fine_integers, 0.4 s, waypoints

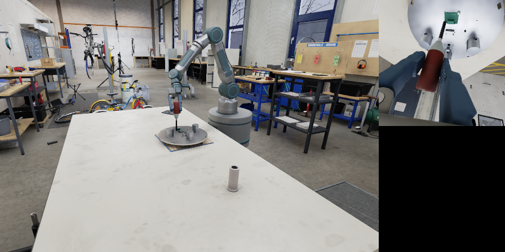R 489 153 178, 12 63 -77, -98 19 0, 37. Base. Camera 941 1381 530, -37 -87 -33, -92 39 1
48869,15302,17847,-16177,19616,5839,3671,0,0,0

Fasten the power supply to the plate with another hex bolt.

49103,15551,19810,-16174,19612,5793,2746,-1,-7,0
